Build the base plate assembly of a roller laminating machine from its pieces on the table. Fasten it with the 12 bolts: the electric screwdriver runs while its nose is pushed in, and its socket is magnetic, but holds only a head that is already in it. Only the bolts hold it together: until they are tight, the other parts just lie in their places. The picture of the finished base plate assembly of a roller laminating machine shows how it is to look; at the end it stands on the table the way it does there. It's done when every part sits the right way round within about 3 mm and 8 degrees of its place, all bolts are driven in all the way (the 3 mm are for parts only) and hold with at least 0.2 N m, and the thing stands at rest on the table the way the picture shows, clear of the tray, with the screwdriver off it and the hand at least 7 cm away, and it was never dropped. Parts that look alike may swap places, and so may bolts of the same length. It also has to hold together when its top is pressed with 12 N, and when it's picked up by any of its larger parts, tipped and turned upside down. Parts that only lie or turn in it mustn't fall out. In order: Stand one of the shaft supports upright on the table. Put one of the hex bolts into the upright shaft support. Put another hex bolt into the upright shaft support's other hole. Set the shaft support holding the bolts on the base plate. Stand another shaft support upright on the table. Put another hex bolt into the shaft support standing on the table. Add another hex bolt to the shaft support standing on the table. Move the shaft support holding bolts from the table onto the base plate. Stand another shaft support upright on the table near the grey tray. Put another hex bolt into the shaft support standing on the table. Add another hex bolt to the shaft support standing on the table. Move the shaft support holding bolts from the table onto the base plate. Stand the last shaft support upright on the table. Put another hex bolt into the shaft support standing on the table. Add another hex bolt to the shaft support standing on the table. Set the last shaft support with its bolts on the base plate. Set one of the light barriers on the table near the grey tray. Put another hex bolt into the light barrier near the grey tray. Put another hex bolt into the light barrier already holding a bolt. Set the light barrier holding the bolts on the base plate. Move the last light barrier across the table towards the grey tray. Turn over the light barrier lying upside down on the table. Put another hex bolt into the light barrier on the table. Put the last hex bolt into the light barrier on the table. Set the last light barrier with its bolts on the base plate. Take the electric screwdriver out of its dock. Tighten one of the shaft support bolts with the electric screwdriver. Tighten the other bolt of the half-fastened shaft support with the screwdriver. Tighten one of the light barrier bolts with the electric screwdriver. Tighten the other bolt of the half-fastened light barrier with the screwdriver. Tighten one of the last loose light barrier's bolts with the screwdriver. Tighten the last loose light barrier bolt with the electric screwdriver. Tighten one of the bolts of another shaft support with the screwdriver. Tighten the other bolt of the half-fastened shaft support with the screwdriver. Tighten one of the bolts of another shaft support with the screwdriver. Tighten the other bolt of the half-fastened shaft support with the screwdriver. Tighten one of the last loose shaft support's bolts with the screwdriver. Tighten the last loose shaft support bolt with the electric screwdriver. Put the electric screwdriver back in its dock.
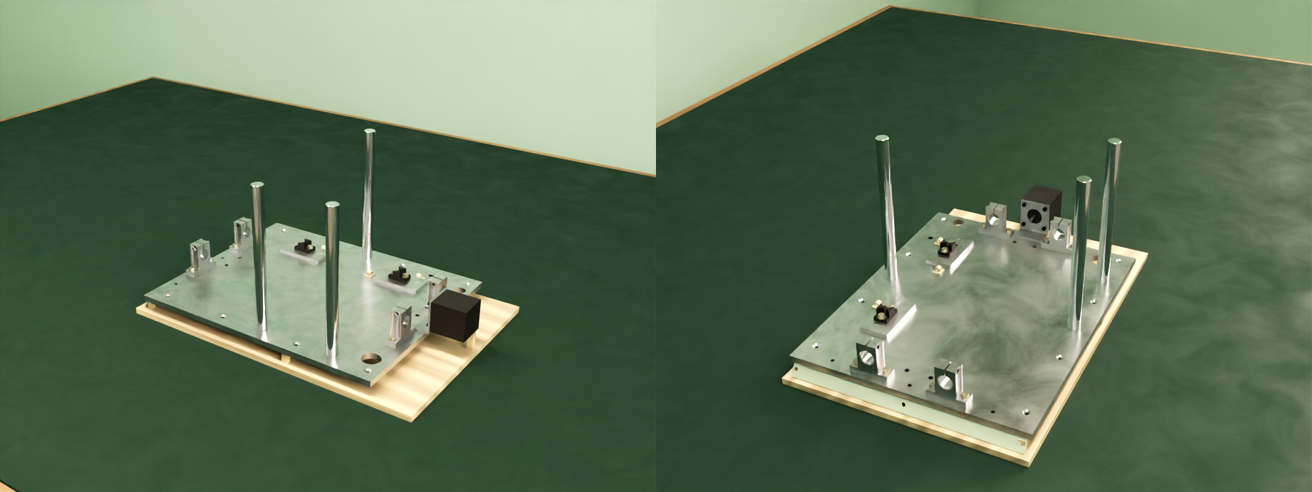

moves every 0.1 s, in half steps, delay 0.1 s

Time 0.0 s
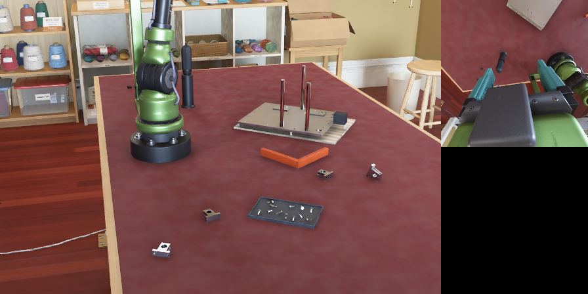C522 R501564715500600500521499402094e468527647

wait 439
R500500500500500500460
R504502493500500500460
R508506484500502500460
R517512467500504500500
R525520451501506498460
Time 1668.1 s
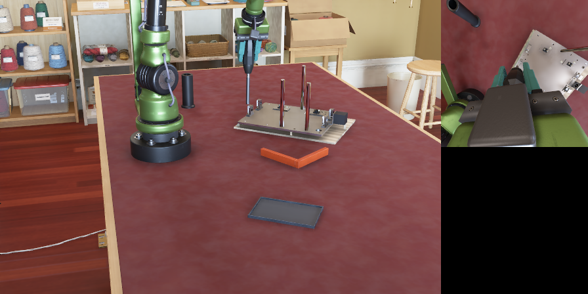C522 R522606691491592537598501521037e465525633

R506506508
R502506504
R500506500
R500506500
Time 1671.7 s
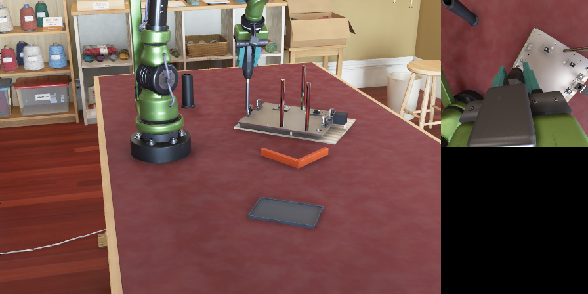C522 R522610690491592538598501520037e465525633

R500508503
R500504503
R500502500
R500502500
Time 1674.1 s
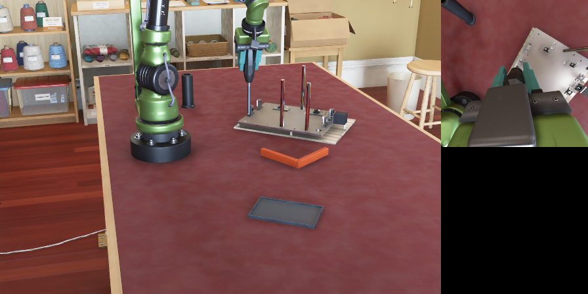C522 R522612690492592538598500520037e466525634

hold
hold
hold
hold
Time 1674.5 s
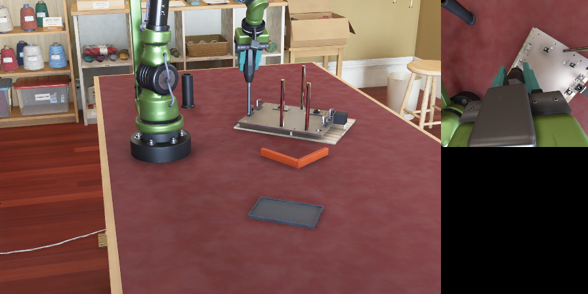C522 R522612690492592538598500520037e466525634

hold
hold
hold
hold
hold
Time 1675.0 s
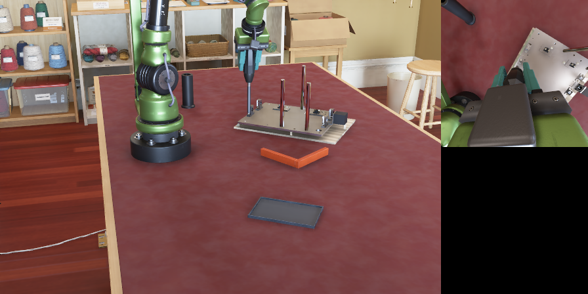C522 R522612690492592538598500520037e466525634

hold
hold
hold
hold
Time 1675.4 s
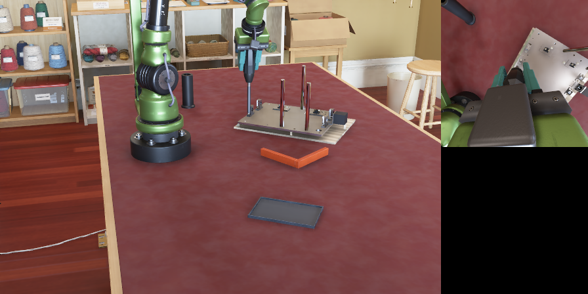C522 R522612690492592538598500520037e466525634

hold
hold
hold
hold
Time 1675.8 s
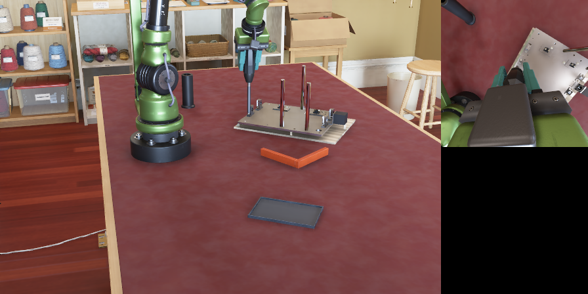C522 R522612690492592538598500520037e466525634

hold
hold
hold
R500500500
R500498500
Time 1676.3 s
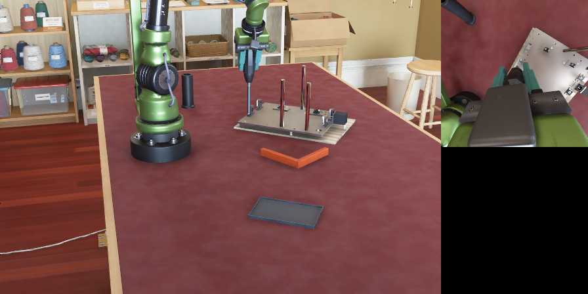C522 R522612690492592538598500520037e466525634

R500496500499492502500
R498496499500476500500
R498496499500466500500
R498498499500462500500
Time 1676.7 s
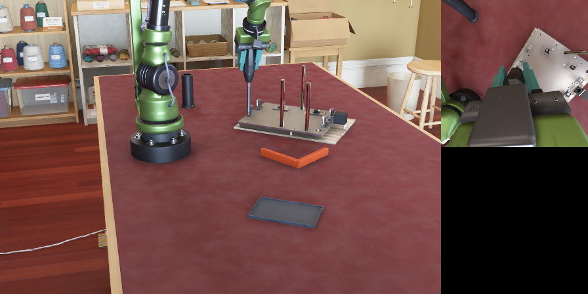C522 R522612690487592536595501532037e468525636

R498498499500462500500
R498498499501462498500
R500498500501472498500
R500500500
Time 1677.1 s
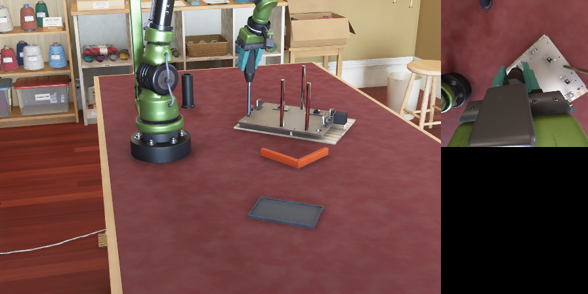C522 R522612689478592531583501556037e472526639

R502500501
hold
hold
R499500502
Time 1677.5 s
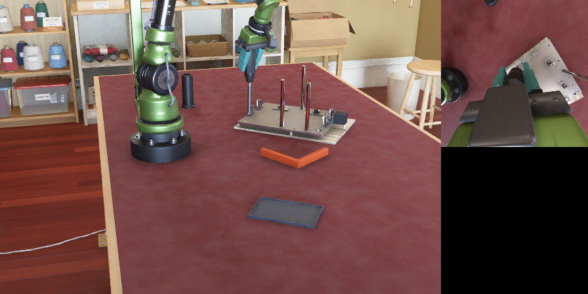C522 R522612690477592531581501558037e472526639

hold
R498500499
hold
R500500497
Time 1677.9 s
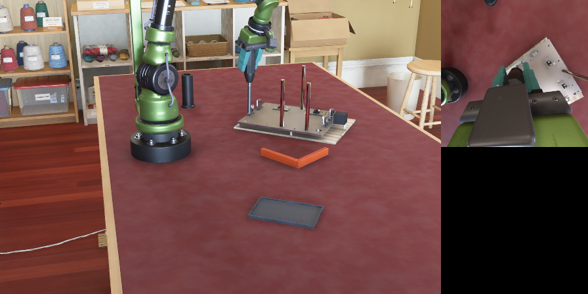C522 R521612690478592531581500558037e472526639

hold
R498500499
hold
R496500499
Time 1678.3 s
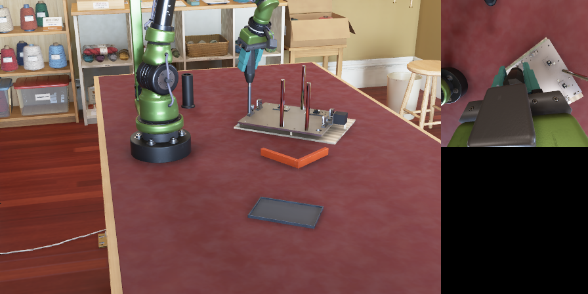C522 R521612689478592531581500558037e472526639

hold
hold
R497502500
hold
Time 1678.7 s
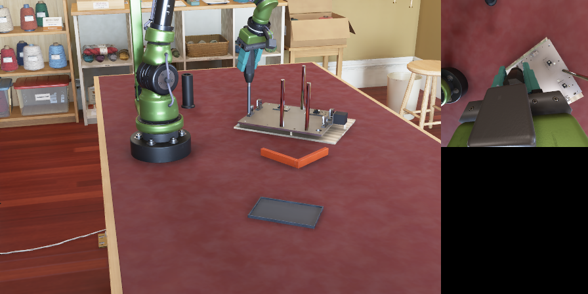C522 R521612689478592531581500558037e472526638

hold
hold
hold
R500502500
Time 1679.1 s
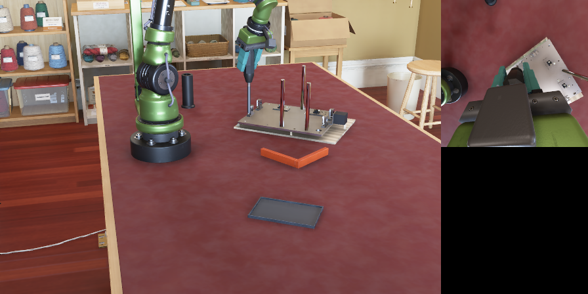C522 R521612689478592531581500558037e471526638

R500504500
R500504500500500503500
hold
hold
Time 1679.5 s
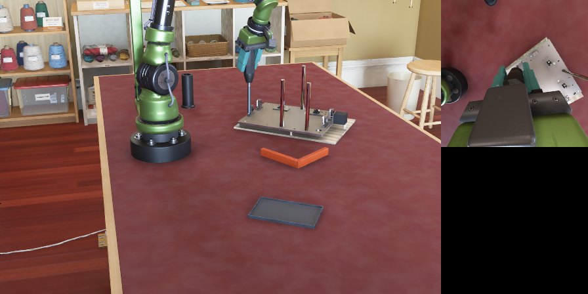C522 R521612689478592531581500558037e472526638

hold
hold
hold
hold
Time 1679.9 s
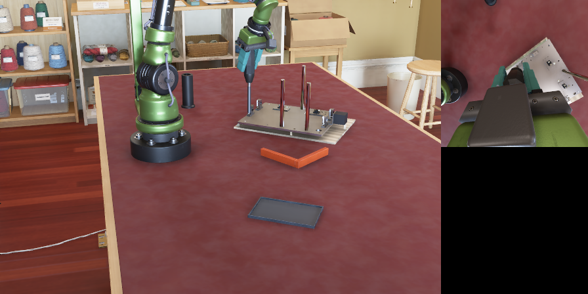C522 R521612689478592531581500558037e472526638

hold
hold
hold
hold
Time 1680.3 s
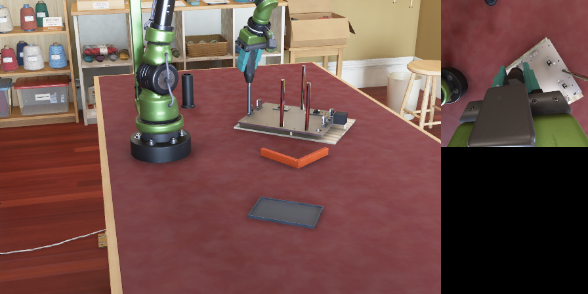C522 R521612689478592531581500558037e472526638

hold
hold
hold
hold
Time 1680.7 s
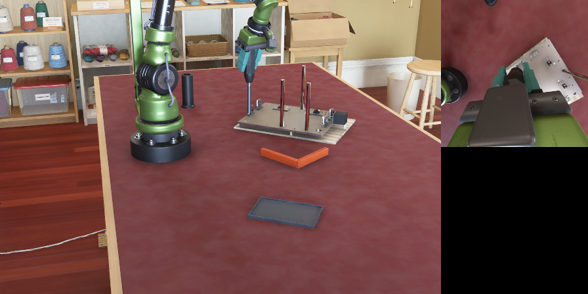C522 R521612689478592531581500558037e472526638

hold
hold
hold
hold
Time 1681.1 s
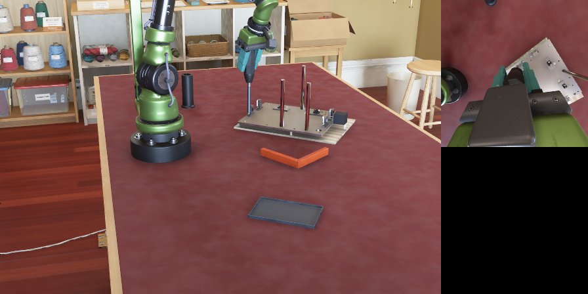C522 R521612689478592531581500558037e472526638

hold
hold
R498500499
R498498499
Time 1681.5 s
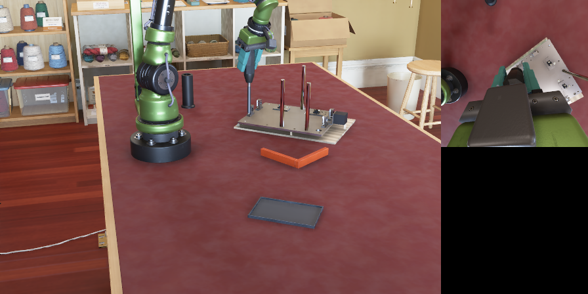C522 R521612689478592531581500558037e472526638

R500498500499512502500
R505496504500526500500
R507496504502536501500
R509498502500538500500
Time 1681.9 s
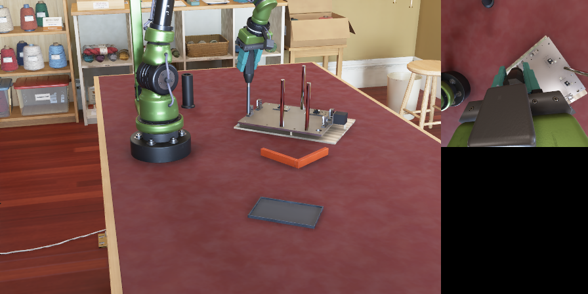C522 R522612690482592535590501544037e470526637

R507498501500538500500
R506496502500536500500
R504496501500526500500
hold
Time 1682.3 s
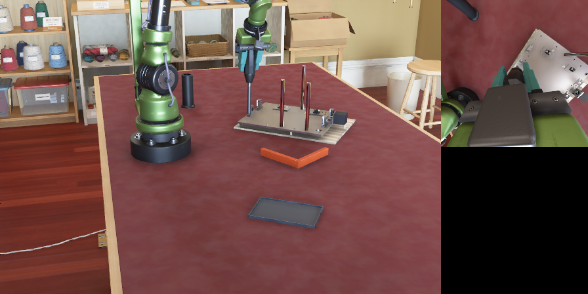C522 R523612690490592538597501522037e467525635

hold
R502500501
hold
R499498502
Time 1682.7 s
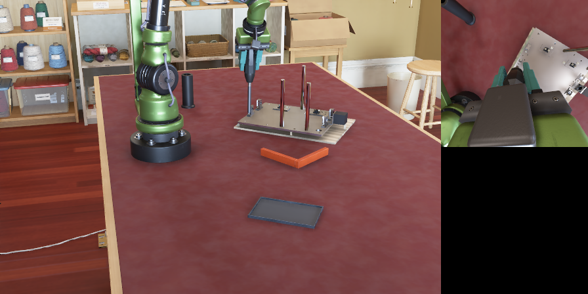C522 R523612690491592537598501520037e467525635

hold
R497498500
R498498499
R500500497
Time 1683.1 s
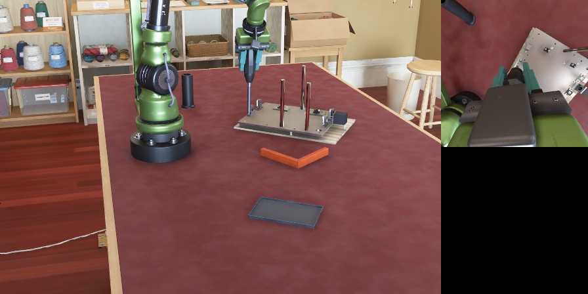C522 R523612690491592538598501520037e467525634

hold
hold
R497498500
hold
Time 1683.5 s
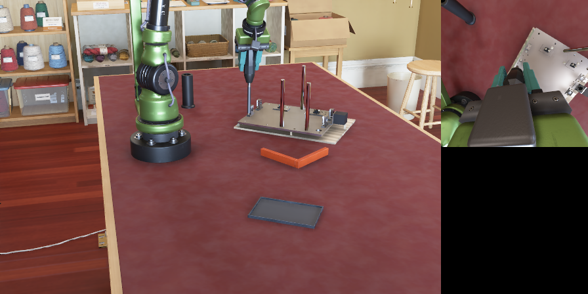C522 R523612690491592538598501520037e466525634

hold
hold
R497498500
hold
